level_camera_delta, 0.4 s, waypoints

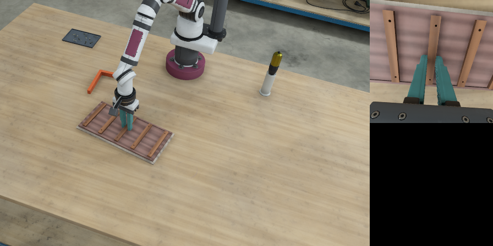R -122 994 847, 0 100 1, -89 0 45, 14. Camera 1781, 7 75 66, 100 -9 0

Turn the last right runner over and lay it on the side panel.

R499499500500500500516
